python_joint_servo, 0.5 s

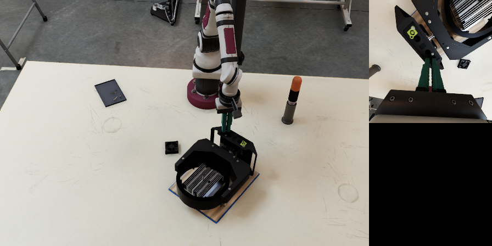R joints -14 16 116 -15 56 165, 330 81 162, 0 0 -100, 24 -97 0, 5. Camera 1338 30 1267, -68 -6 -73, -9 100 0
arm.servo_j([-0.237, 0.280, 2.025, -0.254, 0.974, 2.876])
arm.gripper.move(0.005)

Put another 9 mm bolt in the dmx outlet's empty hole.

arm.servo_j([-0.237, 0.276, 2.023, -0.256, 0.981, 2.990])
arm.gripper.move(0.000)
